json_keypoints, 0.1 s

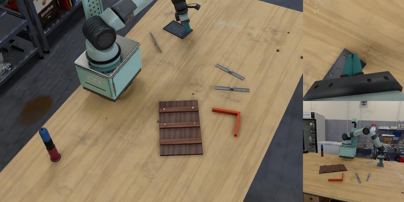R 147 533 41, 22 10 -97, 57 -82 5, 5. Camera 917 -1001 1465, -37 53 -77, 86 51 -6
{"arm": {"points": [120.6, 520.8, 157.6, 140.4, 543.0, 40.7, 154.5, 523.0, 41.9]}}

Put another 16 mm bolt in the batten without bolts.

{"arm": {"points": [132.8, 497.4, 168.8, 164.3, 514.9, 53.8, 172.0, 493.4, 54.9]}}
